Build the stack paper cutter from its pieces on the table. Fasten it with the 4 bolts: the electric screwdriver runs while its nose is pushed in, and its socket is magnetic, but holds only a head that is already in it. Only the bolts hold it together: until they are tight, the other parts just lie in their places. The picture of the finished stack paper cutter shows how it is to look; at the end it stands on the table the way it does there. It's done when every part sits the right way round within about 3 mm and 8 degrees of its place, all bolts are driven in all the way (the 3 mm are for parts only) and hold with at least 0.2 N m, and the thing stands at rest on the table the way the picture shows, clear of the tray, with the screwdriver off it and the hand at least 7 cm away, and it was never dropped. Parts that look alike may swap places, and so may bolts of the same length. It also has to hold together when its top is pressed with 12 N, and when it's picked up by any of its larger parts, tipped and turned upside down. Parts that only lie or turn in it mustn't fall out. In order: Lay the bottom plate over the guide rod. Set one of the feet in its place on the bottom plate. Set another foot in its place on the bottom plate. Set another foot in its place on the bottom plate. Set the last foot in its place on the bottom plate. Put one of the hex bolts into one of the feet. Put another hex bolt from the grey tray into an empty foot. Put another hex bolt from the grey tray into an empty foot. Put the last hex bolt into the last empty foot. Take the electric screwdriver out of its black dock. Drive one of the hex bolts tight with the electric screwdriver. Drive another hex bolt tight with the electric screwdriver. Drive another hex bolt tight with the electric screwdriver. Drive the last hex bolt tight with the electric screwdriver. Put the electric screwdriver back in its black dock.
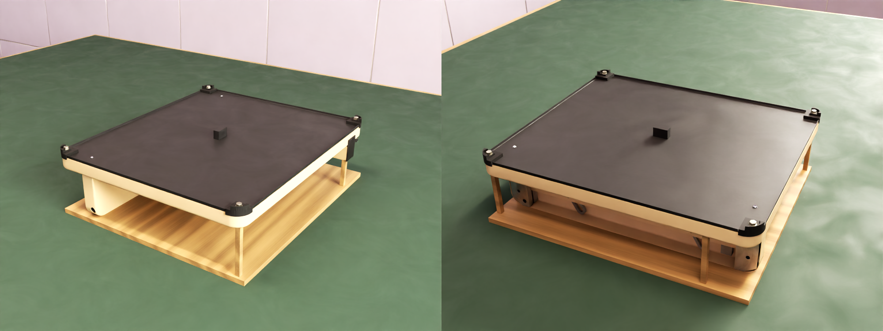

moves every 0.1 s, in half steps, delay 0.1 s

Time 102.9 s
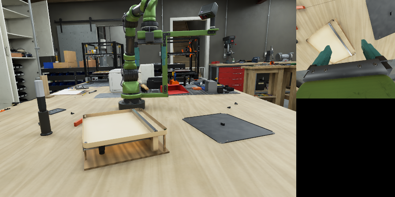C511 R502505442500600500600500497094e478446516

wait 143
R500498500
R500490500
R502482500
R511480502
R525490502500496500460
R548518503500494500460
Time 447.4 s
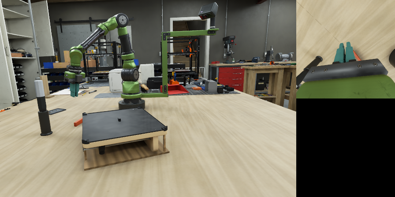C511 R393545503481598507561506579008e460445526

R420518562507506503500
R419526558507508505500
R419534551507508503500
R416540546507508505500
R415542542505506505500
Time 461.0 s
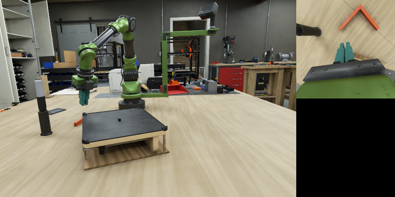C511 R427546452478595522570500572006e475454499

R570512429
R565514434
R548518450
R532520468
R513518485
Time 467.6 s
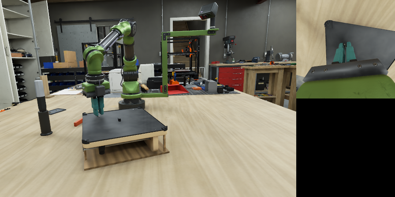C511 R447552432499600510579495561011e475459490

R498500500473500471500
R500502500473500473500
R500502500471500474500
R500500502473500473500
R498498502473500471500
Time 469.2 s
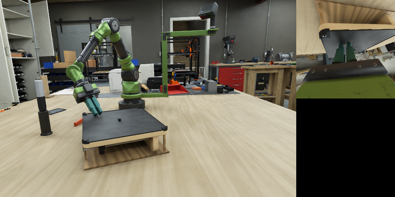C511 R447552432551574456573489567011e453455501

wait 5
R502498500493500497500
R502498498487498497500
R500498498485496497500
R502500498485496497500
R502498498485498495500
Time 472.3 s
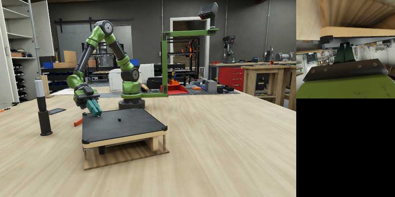C511 R448551431559553439570505571006e445458501

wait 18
R500498500
R500490500
R498478500
R498462500
R500454498
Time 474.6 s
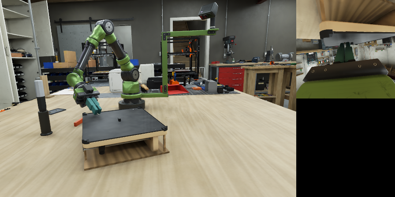C511 R447547431558553439570504571006e446456503

R503454495502496502500
R505462493505490505500
R507474486509482512500
R509484475512472518500
R513496466516460525500
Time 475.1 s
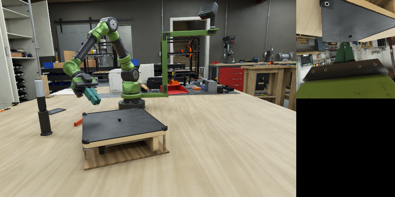C511 R449538428560560447563505578006e450453506

R511506460515454531500
R511512457514450536500
R508514455513450538500
R508514453509448539500
R508514453505448540500
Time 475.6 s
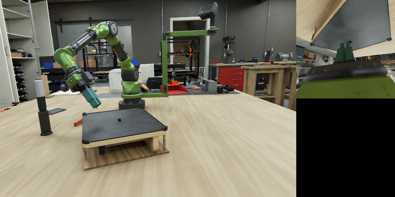C511 R452541416551585486516506598006e452463490

R505512452501448541500
R505512450497448542500
R504510446493448541500
R505508443489448540500
R505506443484450539500
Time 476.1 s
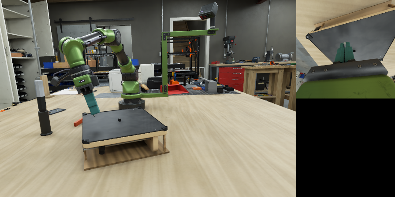C511 R453543404523597501471506595006e458472479

R505506441482450537500
R505506439479448536500
R504506437475448533500
R506506437472448529500
R508506439471450527500e523494503
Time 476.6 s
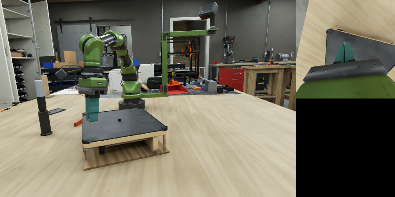C511 R454545388493599485429505570006e466478473

R513508442470454523500
R510510455475466516500
R505516476485482507500
R500518492494494501500
R498512498
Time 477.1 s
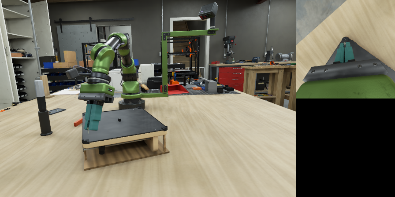C511 R457548377486592463410504544006e470477474

hold
hold
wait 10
R499504496
R495508489
R492512483
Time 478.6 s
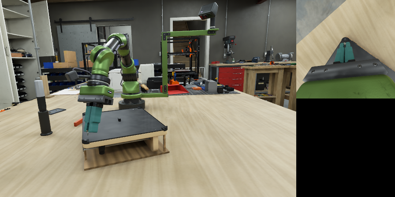C511 R456550376486592463410504544006e469479472

R493508487
hold
R500498498
hold
hold
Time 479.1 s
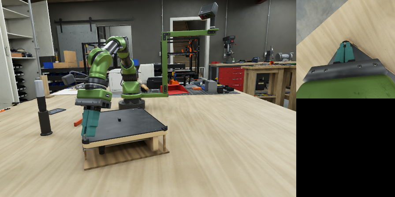C511 R455551374486592463410505544006e468481471

hold
R500502500
R500508500
R500512500
R500510500
hold
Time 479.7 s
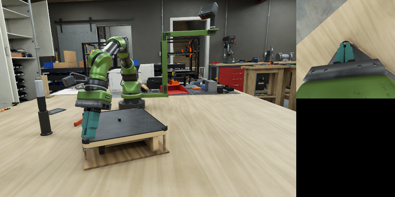C511 R455552374486592463410504544006e468482471

hold
hold
hold
hold
hold
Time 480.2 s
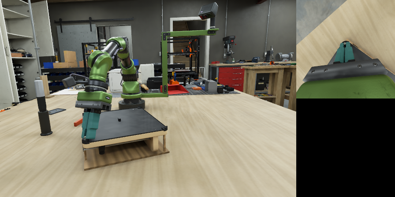C511 R455553374486592463410505544006e468482471

hold
hold
R500500500502500500514
R500500500502500500508
hold
hold
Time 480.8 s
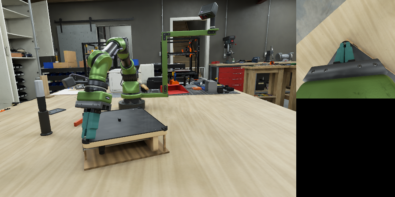C511 R455553374487592464410504544006e468482470

hold
hold
hold
hold
hold
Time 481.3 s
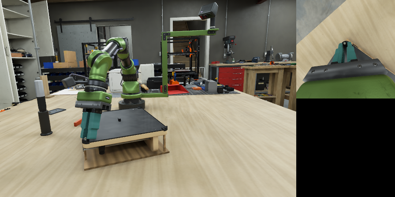C511 R455553374487592464410504544014e468482470

hold
hold
hold
hold
hold
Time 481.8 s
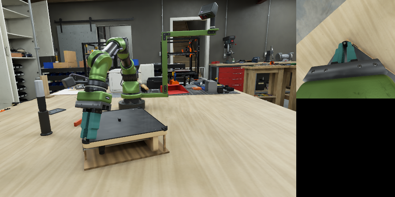C511 R455553374487592464410504544014e468482470

hold
hold
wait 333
R500492500
R498482502
R494472510
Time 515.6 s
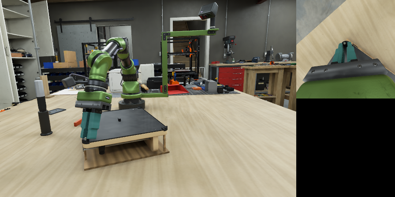C511 R455552374487592464410504544014e468481471

R487470524500502500495
R472474548
R459484571500504500500
R450492585500508500505e469430562
R449496592502508500500
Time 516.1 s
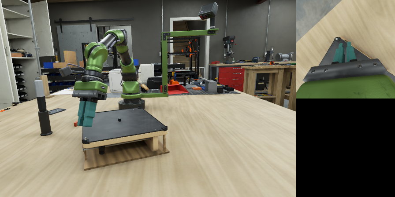C511 R449546383486592463411505546008e466471479

R450496594502508500500
R448498594502512500500
R445498593502518500500
R444498589502524500500
R446496586502530500500
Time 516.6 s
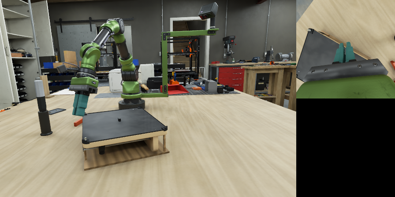C511 R435545408482592465416505555009e461456496

R450498585502536500500
R447498584502544500500
R449498582502550500500
R449498582504556499500
R447500582504562499500
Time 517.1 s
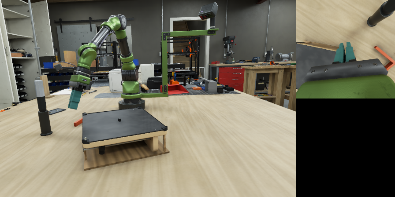C511 R421544430472592474441505581009e463450507

R445502582502566500500
R445502582502566500500
R445500580502566500500
R444500579502566498500
R444502577502566498500
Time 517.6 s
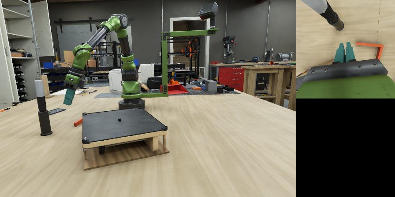C511 R407544452464593495496504600009e464449510

R443500575502566498500
R443500573502566500500
R443502573502566498500
R441506573500566498500
R441506573500566498500
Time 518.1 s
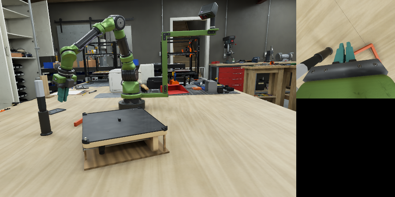C511 R392544472470594517554502584009e459451507

R442508571500566500500
R443510566500566500500
R445514564500566498500
R443516562500566498500
R442520559498564498500
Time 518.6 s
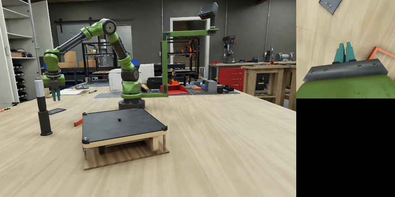C511 R375548492489594531595501531009e444459499

R443522556498564500500
R443526554498566500500
R443530554498566500500
R443534554498566500500
R442536552498564500500
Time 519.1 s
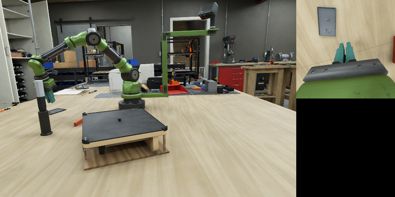C511 R359554507509595530596500471009e424473498

R442536552498564500500e424576517
R443536548498562500500
R457538535498546500500
R472538523498528502500
R486534511500512502500
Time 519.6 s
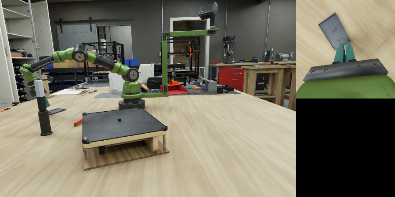C511 R346564518523595521569499427009e408491505

R495524503500504500500
R498514500
hold
hold
hold
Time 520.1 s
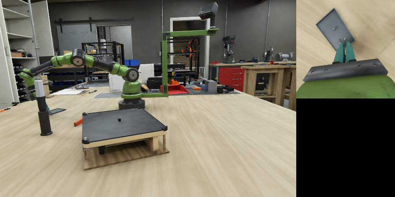C511 R345569519523595520566500425009e406493505

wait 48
R502502502500502500500
R505504503
R507504505500504502500
R508504506
R508504506500504500500
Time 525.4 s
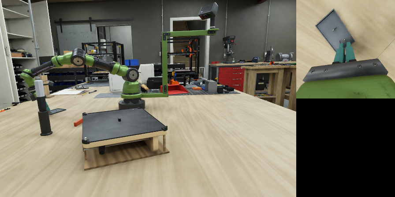C511 R346569520523595520565500424009e407492505

R508504508500504498500
R508504508500504500500
R508504506500504500500
R508504506500504500500
R508504506500504500500
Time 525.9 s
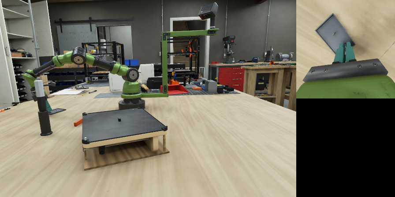C511 R348570522524595519562500422009e408491505

R508504506500504500500
R508504506500504500500
R508502506500504500500
R508504506
R507504505500502500500
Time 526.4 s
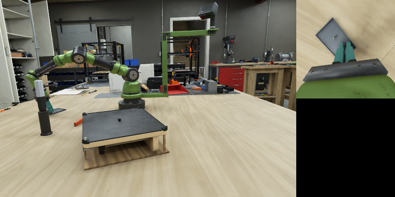C511 R350572524525595518559500419009e408489505

R505504503500502500500
R504504501500502500500
R502504502
R500504500
R500506500
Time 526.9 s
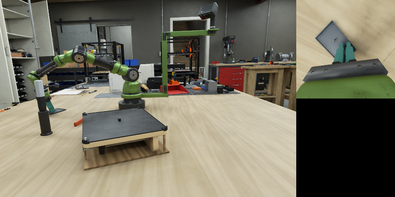C511 R351573524525595517558500419009e409489504

hold
R500506500
R500508500
R500500500
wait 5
R500500500500500500491
hold
hold
hold
hold
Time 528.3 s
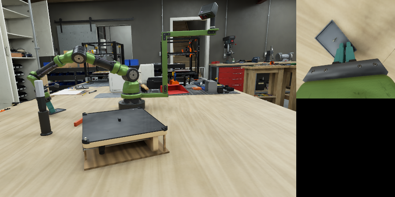C511 R351573524525595517558500419006e409489505

hold
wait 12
R500496500
R500488500
R505474497500502500500
R514460491
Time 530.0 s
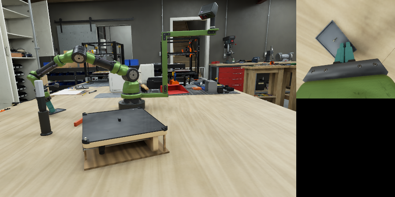C511 R351572524525595517558500419006e409489505

R530450481500504500500
R550446468500506500500
R564448459500508498500
R572450455502510498500
R577454451502510498500
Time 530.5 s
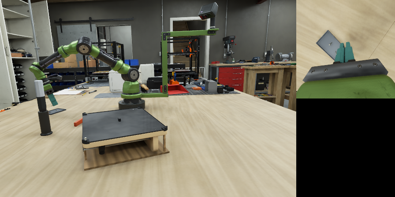C511 R361559518525596516554500416006e419477501

R579456449500510500500
R580460445500510498500e573456485
R577464443502510498500
R578472439502510498500
R577480435500510498500
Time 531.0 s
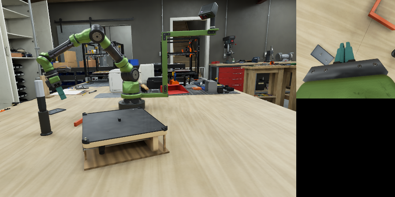C511 R383547503527595514546500411006e442462497

R577486433500510500500
R575492432500510500500
R576496431500510498500
R577498433500510498500
R579500435500510500500e553490498
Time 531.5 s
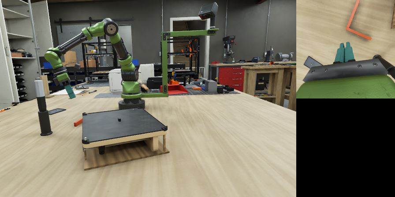C511 R404545485528595512538500407006e457456497

R581500434500510500500
R584500436500510498500
R584500438500510498500
R587500439500510500500
R589498442500510500500
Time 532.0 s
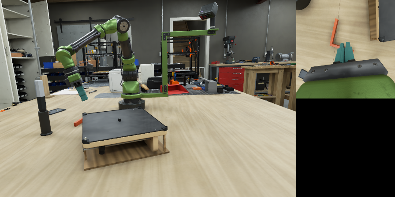C511 R426545468529595510529501404006e470454498

R591500448498510498500
R590502453498508498500e543496509
R591506457500510500500
R593508458500510500500
R596508462500510500500
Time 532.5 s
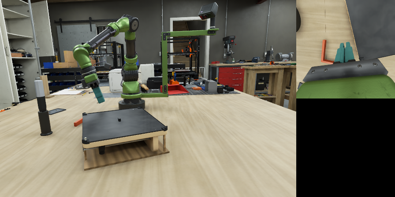C511 R448545456529595507521500402006e479453501

R594508464500508498500
R593510468500508498500
R596512472500510500500
R587514476500510500500
R567518480e534512498
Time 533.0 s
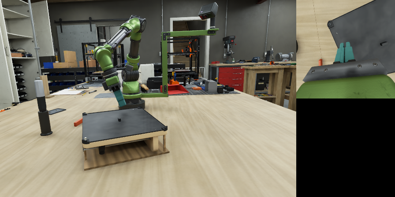C511 R473548447530595505513501401006e489454503

R540520487498504498500
R517518494
R504512499
hold
hold
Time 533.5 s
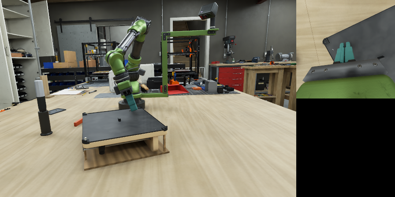C511 R483552444531595503509500400006e494456502

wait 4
R500502502
R500504502
R500504500
R500504498
R500504498
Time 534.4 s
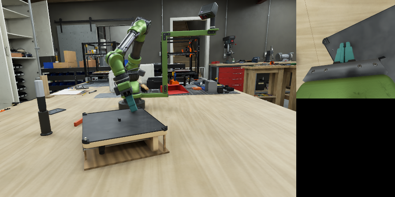C511 R483553444531595503509500400006e494456501

R498504500
R498506500
R500500500
hold
hold
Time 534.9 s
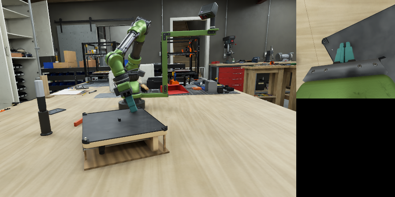C511 R483553444531595503510500400006e494456501

hold
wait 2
R498500500500500500515
R498500500500500500505
hold
hold
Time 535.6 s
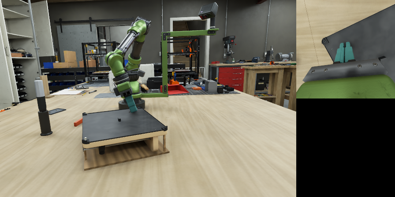C511 R483553444531595503510500400008e494456501

hold
hold
R500496502
R500490502
R490488500
R469488497
